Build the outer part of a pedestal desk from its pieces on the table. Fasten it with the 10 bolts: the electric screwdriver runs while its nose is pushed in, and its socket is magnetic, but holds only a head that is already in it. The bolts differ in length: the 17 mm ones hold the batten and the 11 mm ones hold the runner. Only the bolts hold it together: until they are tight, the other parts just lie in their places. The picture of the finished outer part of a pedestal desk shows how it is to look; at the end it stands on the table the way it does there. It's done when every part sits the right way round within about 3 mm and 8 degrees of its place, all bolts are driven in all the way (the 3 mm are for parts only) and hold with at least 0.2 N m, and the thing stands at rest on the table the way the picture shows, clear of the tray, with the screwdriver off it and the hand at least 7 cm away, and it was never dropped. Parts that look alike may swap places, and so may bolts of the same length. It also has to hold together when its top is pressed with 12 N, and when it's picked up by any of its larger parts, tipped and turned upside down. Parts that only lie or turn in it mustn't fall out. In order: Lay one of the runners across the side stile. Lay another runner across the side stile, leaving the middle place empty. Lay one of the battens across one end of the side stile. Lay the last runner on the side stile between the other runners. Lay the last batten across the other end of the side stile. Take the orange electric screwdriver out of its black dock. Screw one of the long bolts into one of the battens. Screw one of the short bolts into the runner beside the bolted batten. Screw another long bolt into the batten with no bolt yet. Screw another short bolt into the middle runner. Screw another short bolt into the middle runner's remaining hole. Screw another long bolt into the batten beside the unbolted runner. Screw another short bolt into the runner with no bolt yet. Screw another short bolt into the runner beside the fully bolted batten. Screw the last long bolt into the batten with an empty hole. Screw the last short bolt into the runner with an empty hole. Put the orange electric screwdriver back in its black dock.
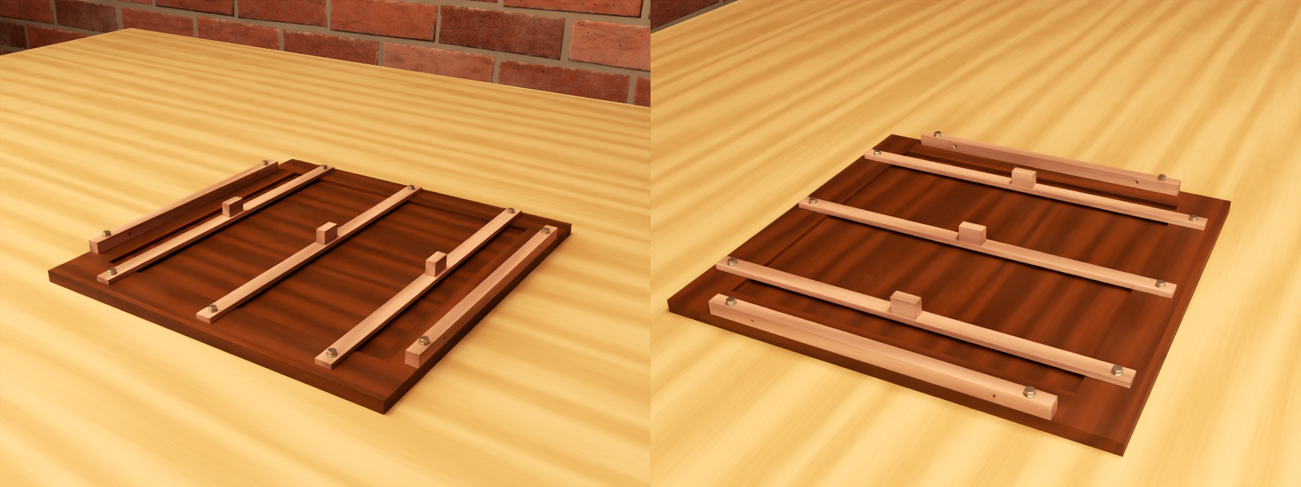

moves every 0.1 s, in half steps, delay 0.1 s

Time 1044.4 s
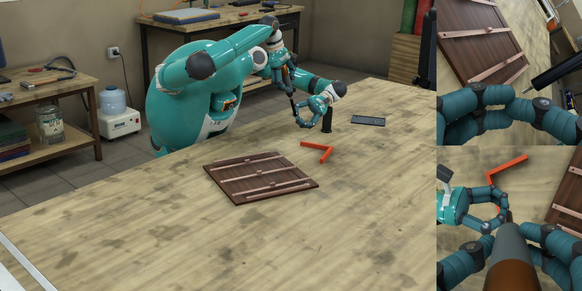C524 R558631678534593512434533433020t500480645i512517646m488518646e482598627 L570669685424537446441427534000t500505629i512496630m488496630e607666789

hold
hold
hold
hold
hold
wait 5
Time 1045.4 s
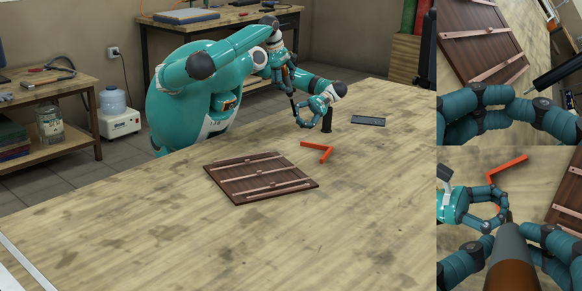C524 R558631678534593512434533433020t500480645i512517646m488518646e482598627 L570669685424537446440427534000t500505629i512496630m488496630e607666789

hold
hold
hold
hold
hold
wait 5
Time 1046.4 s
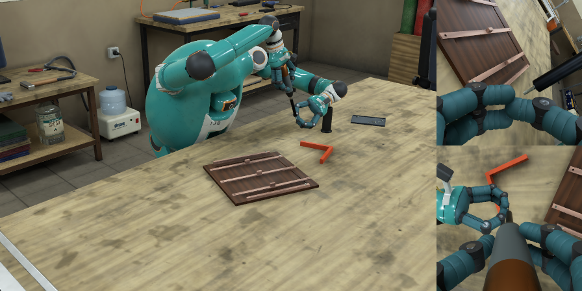C524 R558631678534593512434533433020t500480645i512517646m488518646e482598627 L570669685424537446440427534000t500505629i512496630m488496630e607666789

hold
hold
hold
hold
hold
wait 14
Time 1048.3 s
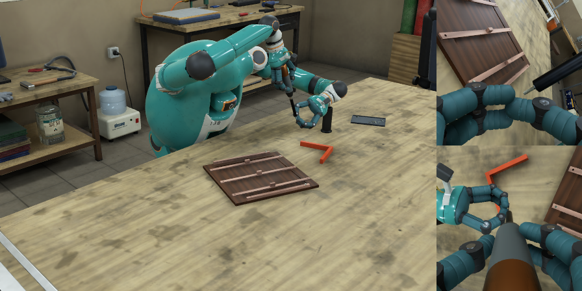C524 R558631678534593512434533433020t500480645i512517646m488518646e482598627 L570669685424537446440427534000t500505629i512496630m488496630e607666789

hold
hold
hold
hold
hold
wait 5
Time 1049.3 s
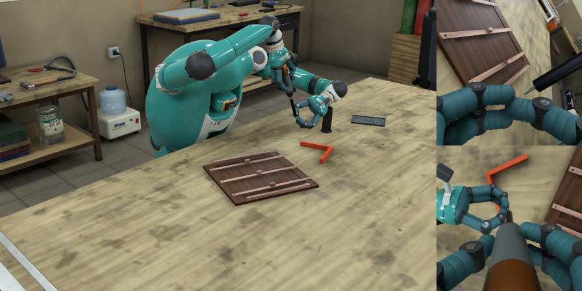C524 R558631678534593512434533433020t500480645i512517646m488518646e482598627 L570669685424537446440427534000t500505629i512496630m488496630e607666789

hold
hold
hold
hold
hold
Rm500484494
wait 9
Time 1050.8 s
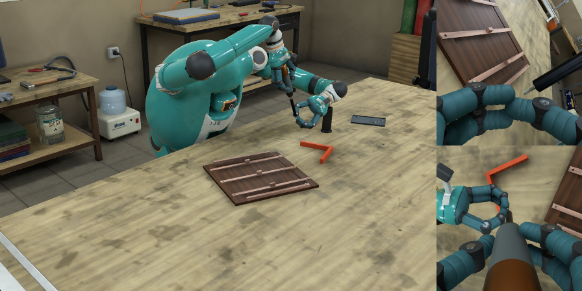C524 R558631678534593512434533433020t500480645i512517646m488518646e482598627 L570669685424537446440427534000t500505629i512496630m488496630e607666789

hold
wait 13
Rt500517493
hold
hold
hold
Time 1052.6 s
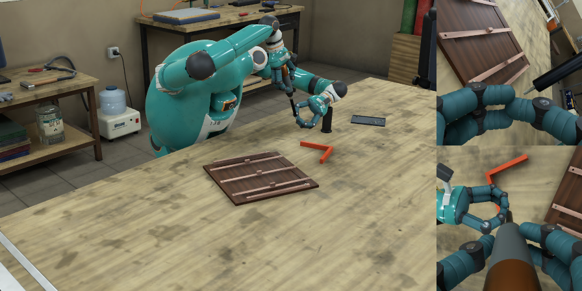C524 R558631678534593512434533433020t500480645i512517646m488518646e482598627 L570669685424537446440427534000t500505629i512496630m488496630e607666789

hold
hold
hold
hold
hold
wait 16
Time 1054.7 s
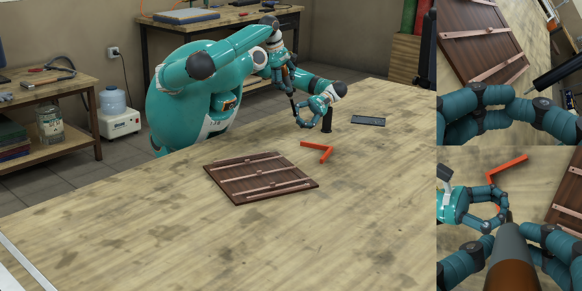C524 R558631678534593512434533433020t500480645i512517646m488518646e482598627 L570669685424537446440427534000t500505629i512496630m488496630e607666789

hold
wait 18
L502500501
R500496500 L508500506
R497494500 L518498513
R496490499 L535500523506500495500
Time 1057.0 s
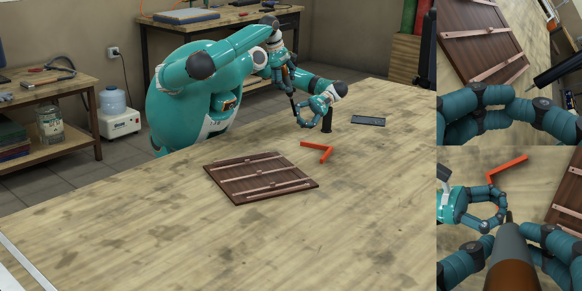C524 R558630678534593512434533433020t500480645i512517646m488518646e482598627 L571669686424537446441427534000t500505629i512496630m488496630e607666789

R495486496 L554504532510500490500
R497490488498500503500 L572502537515502486500
R501498478496500505500 L587502541519502481500
R504508471495500506500 L593502543521500478500
R505516466494500508500 L593504545522500479500
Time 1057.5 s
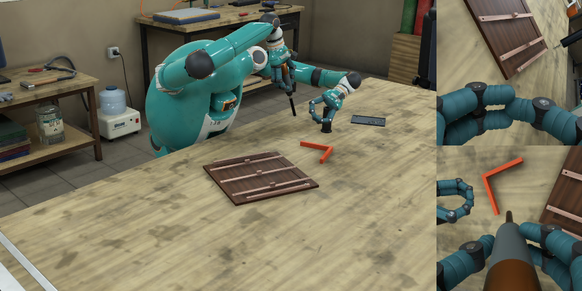C524 R558629674531594511433530432020t500480645i512517646m488518646e481597627 L590670695430552452432432526000t500505629i512496630m488496630e609658793

R507520466493500510500 L589506547522502479500
R510522463493500510500 L588508549521502478500
R511526461493500510500 L586508555521500478500
R509526460492502511500 L583508560524500478500
R507528460492502511500 L579510565524500478500
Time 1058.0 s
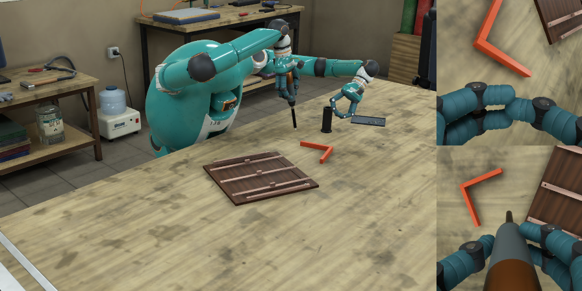C524 R560636664522597505431519431020t500480645i512517646m488518646e483600627 L615673710442573465419443513000t500505629i512496630m488496630e612646793

R504528464493500510500 L572512567522500476500t500499500i500499500
R506530465493500510500 L566516570523500475500t500501500m500499500
R507528466492500511500e511504505 L560520573523500475500t500503501i500496501m500496501
R506532467492502511500 L557522581522500476500t500505501i500495501m500495501e495468531
R505530469493502510500 L553520588522500476500
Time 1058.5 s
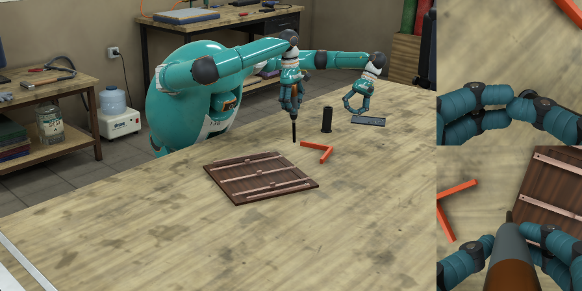C524 R561644653512599498429507430020t500480645i512517646m488518646e486602628 L634678729460590482408460503000t500507629i512494630m488494630e612638797

R507530473494500508500 L546518590520500475500
R508530479495500506500 L539522590519500477500i500498500m500498500
R505530486496500505500 L536522593519500477500t500501500
R501528491 L534524596521500478500
R501524498 L534522593521500478500
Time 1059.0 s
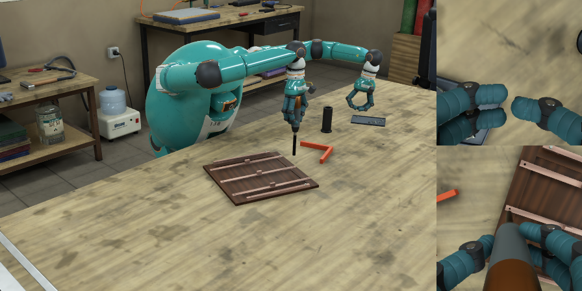C524 R563653647505600493428499430020t500480645i512517646m488518646e489606628 L647683755481598500402481497003t500510630i512490631m488490631e608629809

R500520503m500485494 L534518586519498477500
R500516503 L529516576517500480500
R499514502 L523516566515500483500
R500510500 L516512549509500487500
R500506500 L510506530506500492500
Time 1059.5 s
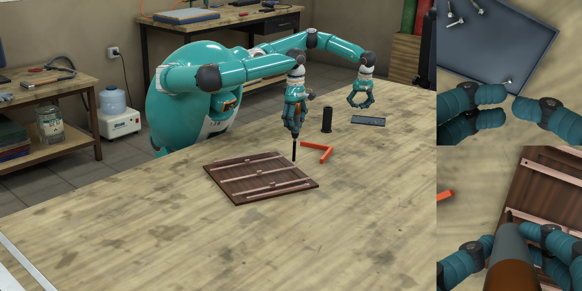C524 R563658648505600493428499430020t500480645i512517646m488518646e490609628 L655689777499599516400500495004t500511630i512490631m488490631e603618818

L505502514
hold
hold
hold
hold
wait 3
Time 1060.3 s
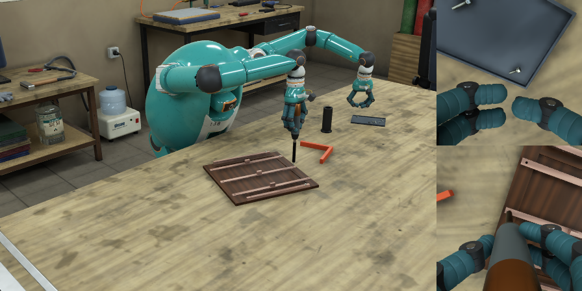C524 R563659648505600493428499430020t500480645i512517646m488518646e490609627 L656689779501599517400502495004t500511630i512490631m488490631e602616819

hold
hold
hold
hold
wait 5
L500504500
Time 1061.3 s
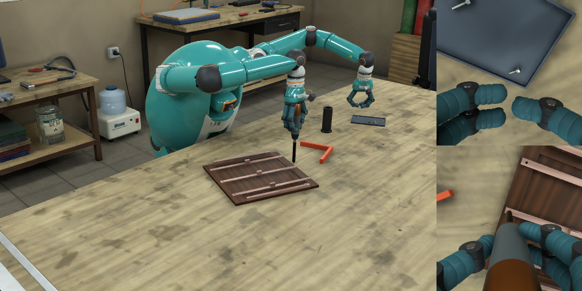C524 R563659648505600493428499430020t500480645i512517646m488518646e490609627 L656689779501599517400502495004t500511630i512490631m488490631e602616819

L500512500
L500524503500504500500
R500498500 L499538502501506498500
L499540502501506498500
L499532502
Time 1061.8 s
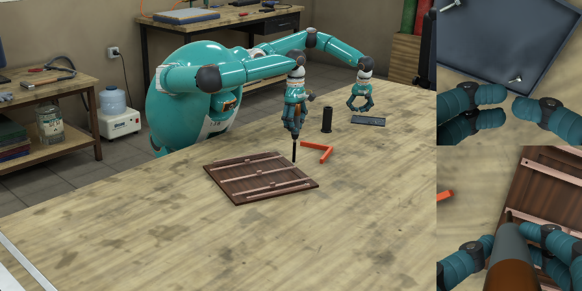C524 R563659648505600493428499430020t500480645i512517646m488518646e490609627 L656696779502598518400503498004t500511630i512490631m488490631e602618819

L502520501
L501514498
L501512498
L500510500
L500508500
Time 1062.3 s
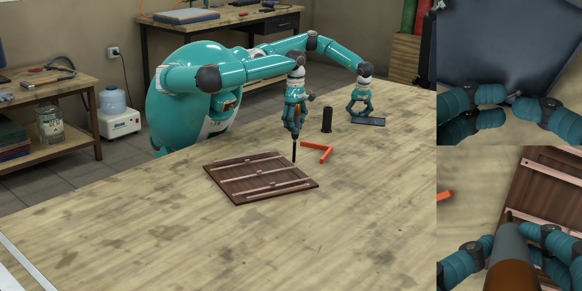C524 R563659647505600493428499430020t500480645i512517646m488518646e490609627 L656700779503598518400503499004t500511630i512490631m488490631e603621818

hold
Rm500485495
hold
hold
hold
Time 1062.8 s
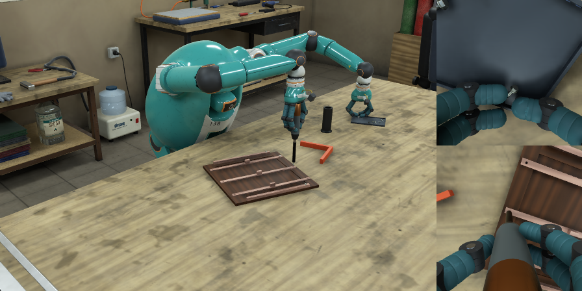C524 R563659648505600493428499430020t500480645i512517646m488518646e490609627 L657701780503598518400503499003t500511630i512490630m488490630e603621818

hold
Li500500501
hold
Li500499501
Lm500499501
Li500499502
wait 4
Lm500499502
hold
hold
L501506498i500498501m500499501
L502506497
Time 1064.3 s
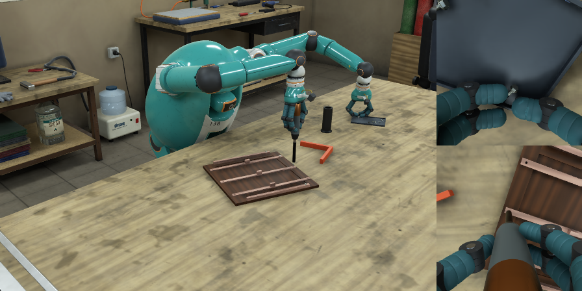C524 R563659647505600493428499430020t500480645i512517646m488518646e490609627 L657701779503598518400503499003t500511630i512491631m488490631e603621818

L502506497
Lt500498500i500500501m500501501
Lt500495500i500504501m500504501
L498506499m500504501
L498508499t500500499i500500501m500500501
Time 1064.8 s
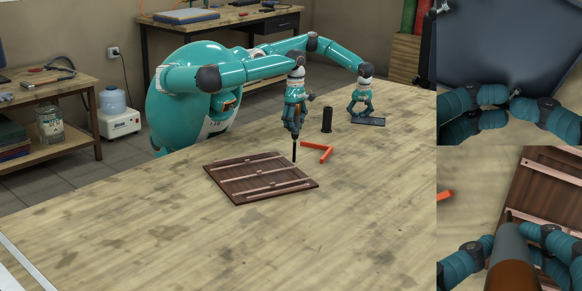C524 R563659648505600493428499430020t500480645i512517646m488518646e490609627 L657701779503598518400503499000t500508630i512493630m488493630e603622818

Lt500498498i500501499m500501499
Lt500496497i500503499m500503499
Lt500494497i500504498m500504498
Lt500496498i500503499m500503499
Lt500499500i500501501m500501501
